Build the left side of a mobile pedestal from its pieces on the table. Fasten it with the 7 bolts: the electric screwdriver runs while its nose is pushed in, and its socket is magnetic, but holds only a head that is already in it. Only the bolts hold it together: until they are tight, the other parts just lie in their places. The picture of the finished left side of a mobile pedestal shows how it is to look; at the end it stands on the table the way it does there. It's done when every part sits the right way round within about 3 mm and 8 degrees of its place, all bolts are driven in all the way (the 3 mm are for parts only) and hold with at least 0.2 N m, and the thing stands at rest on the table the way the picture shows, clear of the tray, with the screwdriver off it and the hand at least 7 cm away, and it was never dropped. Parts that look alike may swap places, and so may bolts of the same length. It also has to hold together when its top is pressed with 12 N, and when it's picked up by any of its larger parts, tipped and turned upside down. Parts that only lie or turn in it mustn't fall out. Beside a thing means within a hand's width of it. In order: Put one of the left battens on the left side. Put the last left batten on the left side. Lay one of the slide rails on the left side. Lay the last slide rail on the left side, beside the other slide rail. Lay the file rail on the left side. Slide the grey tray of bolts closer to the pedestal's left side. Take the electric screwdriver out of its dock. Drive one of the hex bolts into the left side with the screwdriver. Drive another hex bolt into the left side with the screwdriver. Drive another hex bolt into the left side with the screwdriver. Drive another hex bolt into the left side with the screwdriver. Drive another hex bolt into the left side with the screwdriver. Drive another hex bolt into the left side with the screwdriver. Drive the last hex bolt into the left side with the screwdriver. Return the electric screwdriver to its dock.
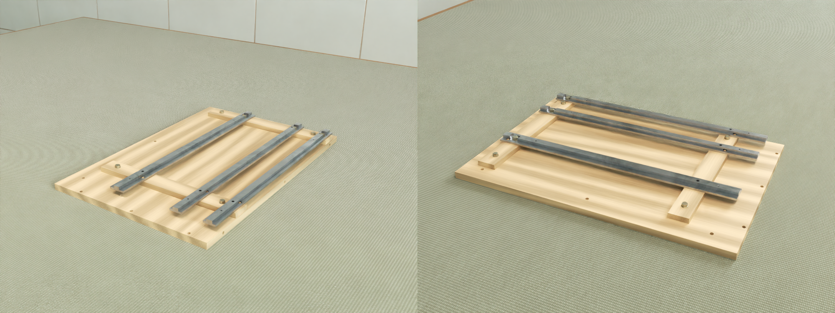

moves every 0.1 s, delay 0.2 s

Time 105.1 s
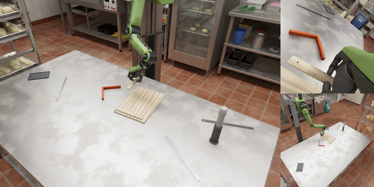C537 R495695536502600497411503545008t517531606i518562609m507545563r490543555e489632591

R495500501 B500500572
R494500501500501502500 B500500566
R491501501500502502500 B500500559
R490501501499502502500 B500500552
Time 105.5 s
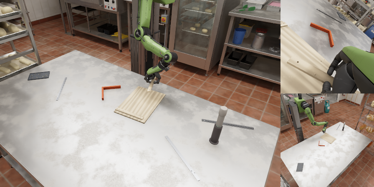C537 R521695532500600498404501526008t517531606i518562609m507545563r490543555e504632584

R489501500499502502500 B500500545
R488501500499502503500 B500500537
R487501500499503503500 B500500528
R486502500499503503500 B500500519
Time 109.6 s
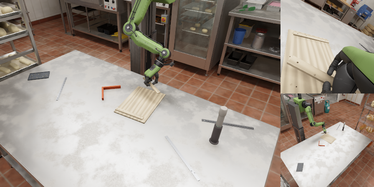C537 R513696527500600493414496449008t517531606i518562609m507545563r490543555e479622585

R492500499501484500500
R493501499501484499500
R493500500501485499500
R494500500501486500500
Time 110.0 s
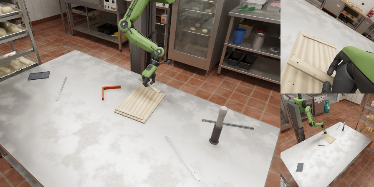C537 R509696526502600494428497431008t517531606i518562609m507545563r490543555e472617585

R494499500501487500500
R494500500501488500500
R495499500500490500500
R496500500500491499500
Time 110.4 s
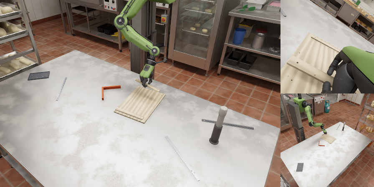C537 R507696526503600496443498418008t517531606i518562609m507545563r490543555e466612584

R497500500500493499500
R498500500500495500500
R499499500500497500500
hold
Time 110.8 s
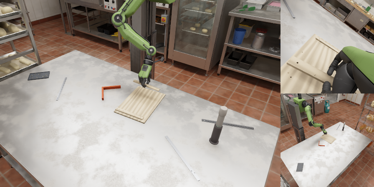C537 R505696526504600497452499412008t517531606i518562609m507545563r490543555e463608584

hold
Ri501493496
hold
hold
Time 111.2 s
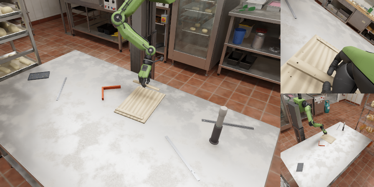C537 R505696526504600497453499412008t517531606i518562608m507545563r490543555e462608583

hold
hold
R500503500
R500510500e501511500
R501519501e500520500
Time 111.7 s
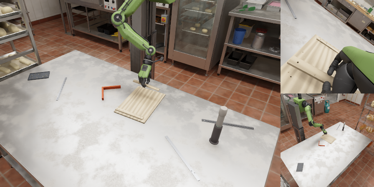C537 R505696526504600497453499412008t517531606i518562608m507545563r490543555e463608583

R501526501e499527499
R500528500e499528500
R500526500e499527499
R501521501e498523498
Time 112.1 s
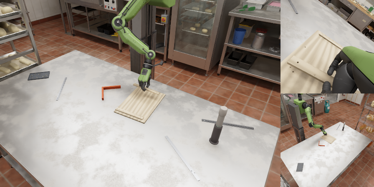C537 R505706526504600497453500412008t517531606i518562608m507545563r490543555e463618584

R501513501
hold
hold
hold
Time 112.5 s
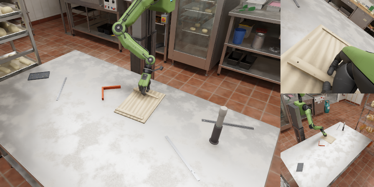C537 R505712526504600497453500412008t517531606i518562608m507545563r490543555e463624584

hold
R500501500
hold
R500500500500500501500
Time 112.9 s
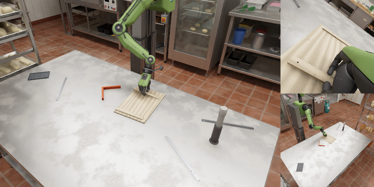C537 R505712526504600497453500412008t517531606i518562608m507545563r490543555e463624584

hold
R500499500500500500500
R500500500
R500502501500500498500
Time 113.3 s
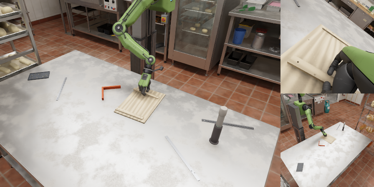C537 R505712526504600498453500412008t517531606i518562608m507545563r490543555e463624584

R500505501500501497500
R500505501500501497500
R500504501500501497500
R500502501
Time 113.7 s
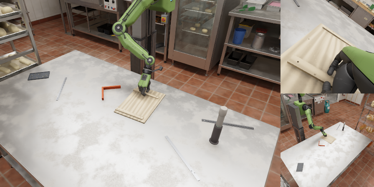C537 R506714526507600498452501412008t517531606i518562608m507545563r490543555e463624584

Rt499503498
hold
hold
hold
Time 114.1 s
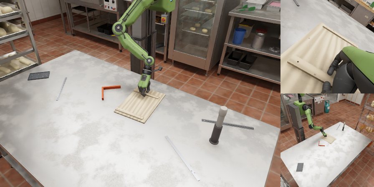C537 R506714527508600497452502413008t517531606i518562608m507545563r490543555e463624585

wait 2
Rt499502498i501494498
Rt500501499i501498499
Rt500499500i500501500
Rt500498500i500502500
Rt499496500i499503500
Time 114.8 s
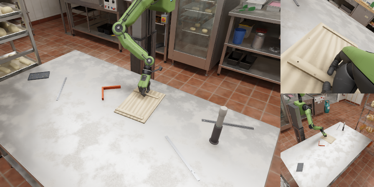C537 R506714527508600497452502413008t517530606i518562608m507545563r490543555e463624585

Rt499495501i499504500
Rt500495501i499506500m500499505r500498504
Rt500497500m500499506r500499505
Rm500500506r500500506
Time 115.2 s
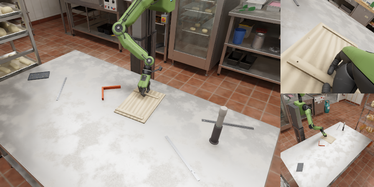C537 R506714527508600497452502413015t516526607i517566608m507545563r490543556e463624585

Rm500500506r500499506
Rm500500505
Rr500498504
Rm500500502
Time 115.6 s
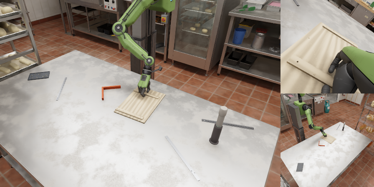C537 R506714527508600497452502413018t516524607i517570608m507544571r490541563e463624585

hold
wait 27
R500497500
R500493501499500500500
R499486501498500500500
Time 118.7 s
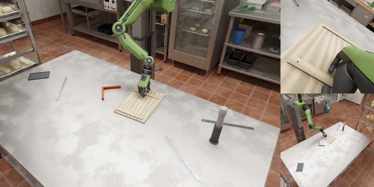C537 R506714527508600497452502413018t516523607i517570608m507544574r490540566e463624585

R498481501497500500500
R499478501497499500500
R500480501497499500500
R501486501
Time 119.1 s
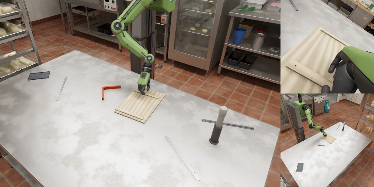C537 R505708527509599494452499412018t516523607i517570608m507544574r490540566e459617581

R501494501
hold
hold
hold
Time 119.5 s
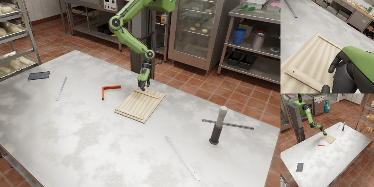C537 R505703527509599492452497412018t516523607i517570608m507544574r490540566e458614579

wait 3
R499500500 B500500496
R494500501500501500500 B500500485
R485500503500503500500 B500500472
R479500505500504500500 B500500469
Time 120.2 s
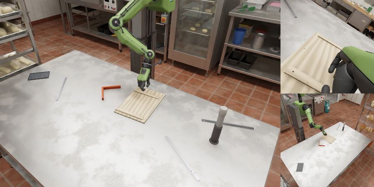C537 R503703527508599492451497413018t516523607i517570608m507544574r490540566e456613580

R486499504500503500500 B500500479
R504499499500500500500 B503500493
R518500495500497500500 B509500500
R520500494501496501500 B519500501
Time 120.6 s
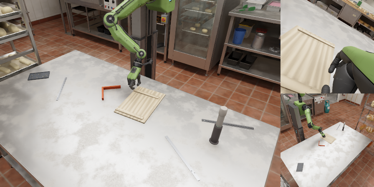C537 R489703530508599491443497418018t516523607i517570608m507544574r490540566e450610583

R513500496 B528500501
B536500501
R503501499 B544500501
B551500501
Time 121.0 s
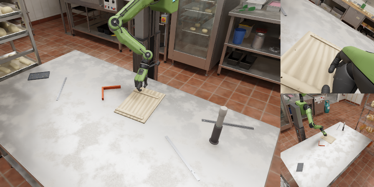C537 R504703522507599492446497416018t516523607i517570608m507544574r490540566e460614578

B558500501
R501500499500500500500 B563500501
B567500501
R500500500 B570500501
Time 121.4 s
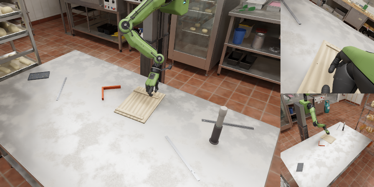C537 R523703508508599492446497416018t516523607i517570608m507544574r490540566e480614563

B572500500
B573500500
B573500501
B571500501
